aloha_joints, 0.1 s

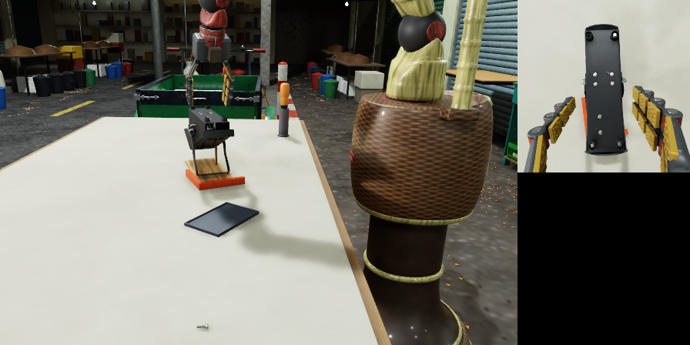R joints -19 26 14 95 -27 47 -74, 632 107 221, 12 -32 -94, -93 -37 1, 88. Torso joints 236. Base. Camera 455 1289 400, 3 -95 -31, -100 -3 1
[-0.329, 0.456, 0.250, 1.660, -0.477, 0.817, -1.284, 0.67, 0.236, 0.000, 0.000, 0.000]

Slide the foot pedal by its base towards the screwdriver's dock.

[-0.328, 0.458, 0.251, 1.659, -0.478, 0.815, -1.282, 0.67, 0.236, 0.000, 0.000, -0.001]
